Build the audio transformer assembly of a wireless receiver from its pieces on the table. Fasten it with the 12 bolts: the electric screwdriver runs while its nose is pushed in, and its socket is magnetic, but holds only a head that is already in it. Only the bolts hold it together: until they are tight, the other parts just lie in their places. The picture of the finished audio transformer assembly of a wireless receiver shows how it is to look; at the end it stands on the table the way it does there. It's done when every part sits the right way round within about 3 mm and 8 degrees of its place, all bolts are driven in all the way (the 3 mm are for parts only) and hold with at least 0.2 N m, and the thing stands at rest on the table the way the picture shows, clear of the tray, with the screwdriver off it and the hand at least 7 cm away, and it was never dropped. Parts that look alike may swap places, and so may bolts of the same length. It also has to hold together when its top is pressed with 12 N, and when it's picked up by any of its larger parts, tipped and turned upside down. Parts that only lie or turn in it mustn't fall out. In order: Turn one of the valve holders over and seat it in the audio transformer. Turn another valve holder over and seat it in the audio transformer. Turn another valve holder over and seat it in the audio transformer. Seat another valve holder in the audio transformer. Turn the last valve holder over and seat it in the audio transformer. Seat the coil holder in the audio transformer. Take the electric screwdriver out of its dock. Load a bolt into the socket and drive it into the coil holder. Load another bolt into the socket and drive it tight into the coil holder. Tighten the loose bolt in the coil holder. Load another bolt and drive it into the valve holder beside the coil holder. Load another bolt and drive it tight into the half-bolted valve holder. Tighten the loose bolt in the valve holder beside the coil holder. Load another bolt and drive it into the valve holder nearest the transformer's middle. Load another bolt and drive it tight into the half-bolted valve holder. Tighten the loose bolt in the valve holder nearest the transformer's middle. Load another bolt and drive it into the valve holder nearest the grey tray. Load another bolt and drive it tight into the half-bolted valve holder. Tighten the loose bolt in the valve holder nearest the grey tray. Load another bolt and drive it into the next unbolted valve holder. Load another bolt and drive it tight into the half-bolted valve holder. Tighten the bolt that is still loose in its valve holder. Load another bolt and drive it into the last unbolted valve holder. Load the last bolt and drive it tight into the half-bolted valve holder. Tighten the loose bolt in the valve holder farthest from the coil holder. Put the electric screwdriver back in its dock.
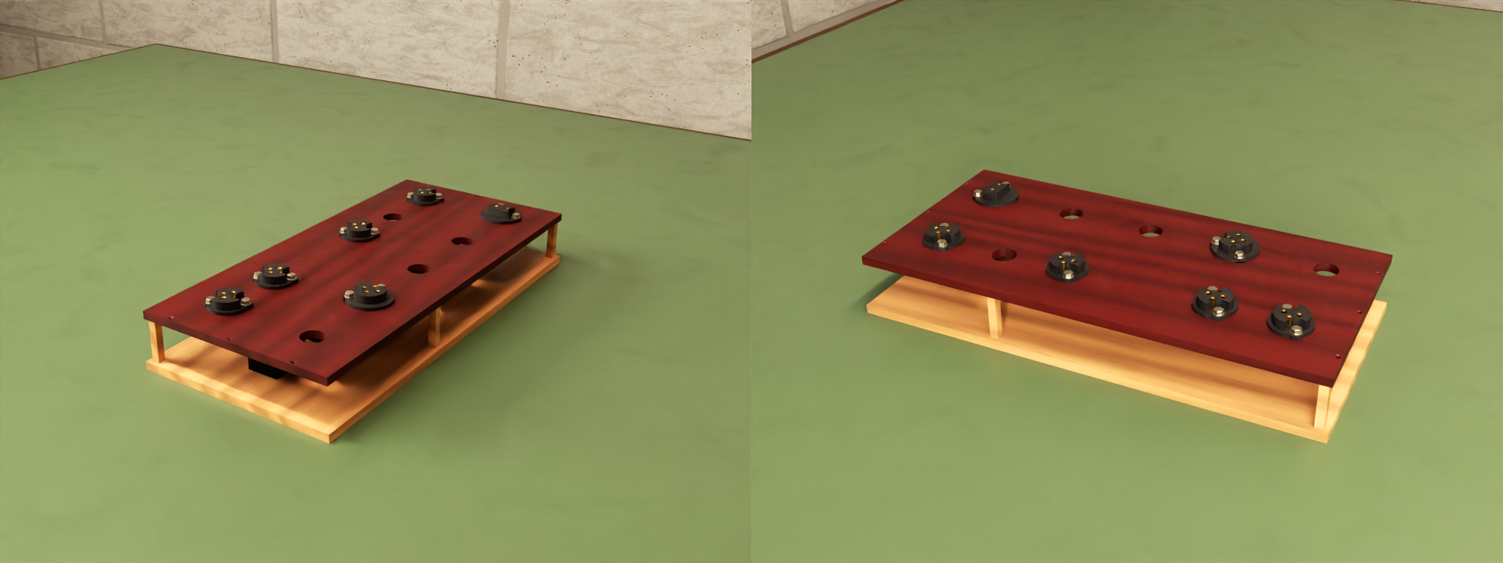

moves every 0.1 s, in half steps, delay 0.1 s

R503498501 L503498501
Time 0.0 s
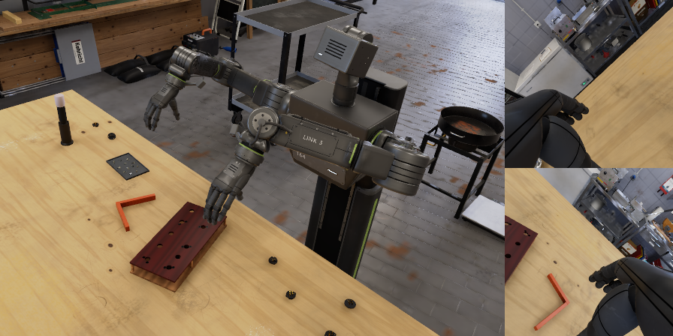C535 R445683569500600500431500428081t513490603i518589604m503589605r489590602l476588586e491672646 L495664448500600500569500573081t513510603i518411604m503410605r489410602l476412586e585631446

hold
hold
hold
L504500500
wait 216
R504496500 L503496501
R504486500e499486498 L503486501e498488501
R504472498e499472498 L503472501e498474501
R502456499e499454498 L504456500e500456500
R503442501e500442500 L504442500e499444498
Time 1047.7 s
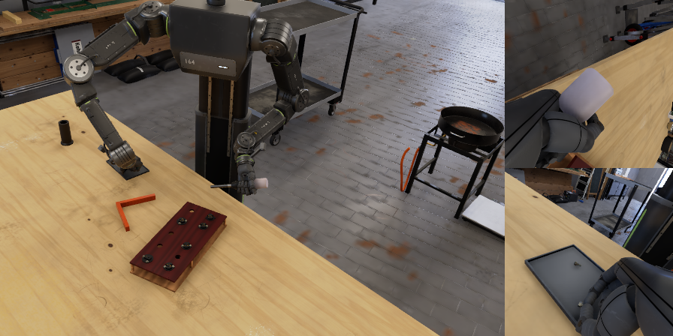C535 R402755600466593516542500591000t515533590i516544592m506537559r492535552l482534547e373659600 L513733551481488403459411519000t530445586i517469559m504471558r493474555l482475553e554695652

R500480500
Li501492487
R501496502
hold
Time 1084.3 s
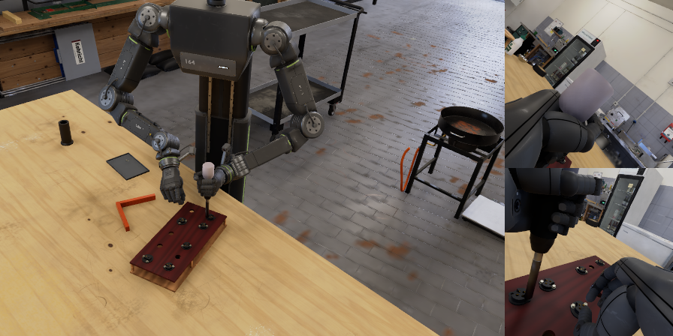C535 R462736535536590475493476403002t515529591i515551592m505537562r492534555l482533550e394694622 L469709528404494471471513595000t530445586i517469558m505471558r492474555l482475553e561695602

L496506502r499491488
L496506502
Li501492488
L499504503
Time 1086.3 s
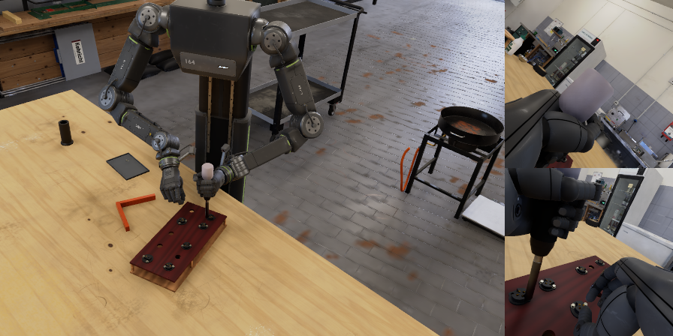C535 R462736535536590475493476403002t515529591i515551592m505537562r492534555l482533550e394694622 L468710528404495471471513595000t530445586i516469559m505471558r492474555l482475553e561695602

Li501492488
hold
hold
hold
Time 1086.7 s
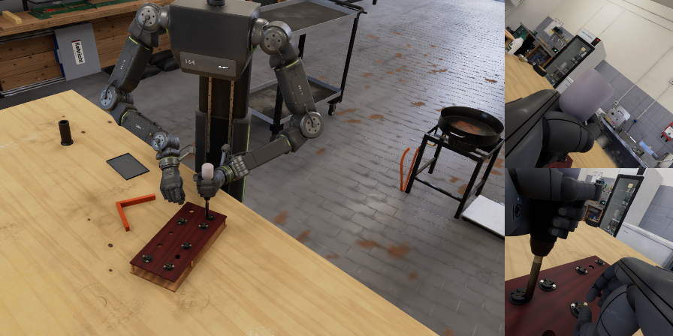C535 R462736535536590475493476403002t515529591i515551592m505537562r492534555l482533550e394694622 L468710528404495471471513595000t530445586i516469559m505471558r492474555l482475553e561695602

Li502492488r499490489
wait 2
L501500502l500491485
L503498501
L503496501
L503494501r499491488
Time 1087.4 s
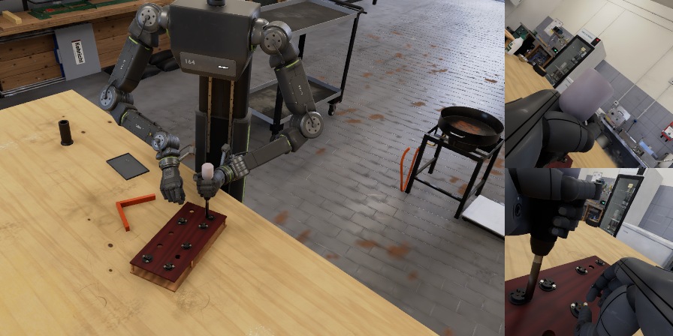C535 R462736535536590475493476403002t515529591i515551592m505537562r492534555l482533550e394694622 L469709528404495471471513595000t530445586i517469559m505471559r493474556l482475553e561695602

L501492502t498497497
hold
L501490502
L499490503i501492487
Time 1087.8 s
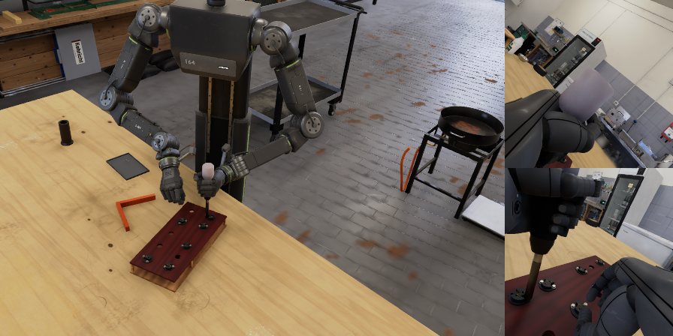C535 R462736535536590475493476403002t515529591i515551592m505537562r492534555l482533550e394694622 L469709527404494471470512595000t530445585i517469559m505471559r493474556l482475553e561695602

Lt499497499l500492485
hold
hold
hold
hold
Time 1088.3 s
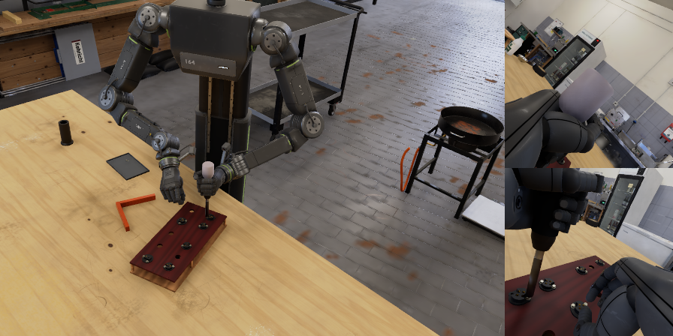C535 R462736535536590475493476403002t515529591i515551592m505537562r492534555l482533550e394694622 L469708527404494471470513595000t530445585i517469558m505471558r493474556l482475553e561695602

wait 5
L501496502
L499490503
L500482504
L500476504
L500476504i500491488
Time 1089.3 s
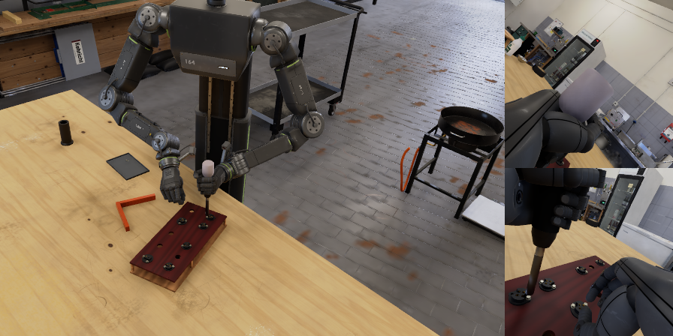C535 R462736535536590475493476403002t515529591i515551592m505537562r492534555l482533550e394694622 L469706528404494471471513595000t530445585i517469558m505471558r493474556l482475553e562695603

L501482502l499492485
L499490503r499491487
hold
hold
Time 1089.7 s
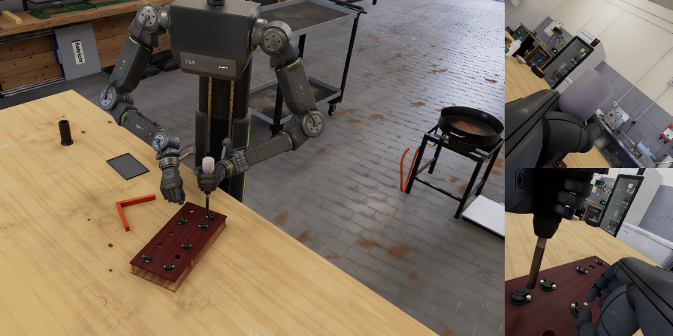C535 R462736535536590475493476403002t515529591i515551592m505537562r492534555l482533550e394694622 L469704528404494471471513595000t530445585i516469559m505471559r493474555l482475553e562695604

Li501491488
hold
Ll500492485
Lt499496498
Li502492488
hold
hold
Lr499491488
hold
hold
hold
hold
hold
hold
hold
Ll501492485
Ll500492485
hold
hold
hold
hold
hold
hold
hold
hold
Li501491488
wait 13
Lr498491488
hold
hold
hold
Lr499491488
hold
Lt498497498
hold
hold
hold
hold
hold
hold
Lr500491488
hold
hold
hold
hold
hold
hold
Lr499491488
Li501492487
hold
hold
Lt499496498
hold
hold
R499498503498498501500 Lr498491489
R499498507496494500500 L505498504501498502500
R497498513492488502500 L508496507505496504500
R498498521486480503500e473488509 L514496511506492508500
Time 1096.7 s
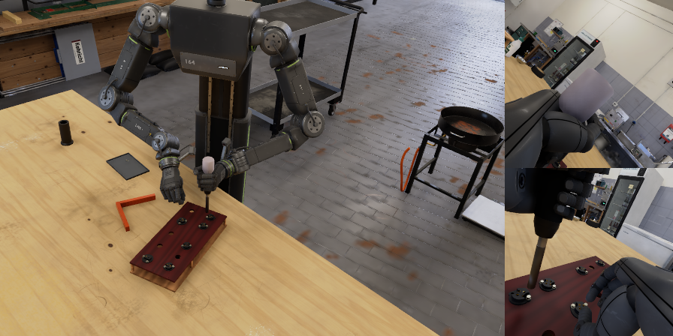C535 R462736535537590475495475403002t515529591i515551592m505537562r492534555l482533550e394694622 L469704528405493471470513595000t530445586i517469558m505471558r492474555l482475553e562695604

R496496527480472506500 L518494513510490511500
R496496531474468507500 L522494516511488512500r499491488
R495498534472464507500 L523494518512488514500
R494498537471462506500 L524494517512486514500
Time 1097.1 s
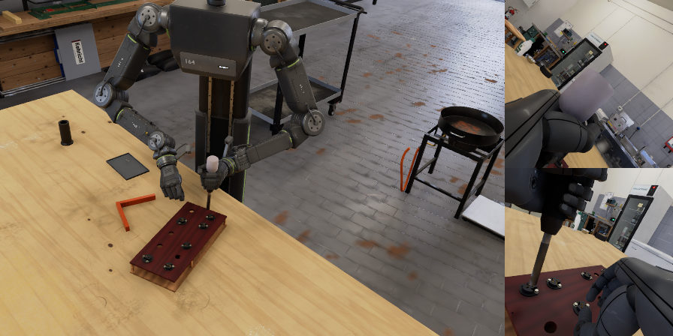C535 R462735538538588472506467406002t515529591i515551592m505537562r492534555l482533550e389692624 L471703529406490467466507594000t530445586i517469558m505471558r492474555l482475553e563696608

R492496538472462507500 L523494515514486515500t499496497
R493496535474462507500 L523494515514486515500
R493498535474462507500 L522494516513488516500
R494498537474460507500 L522492516513488516500
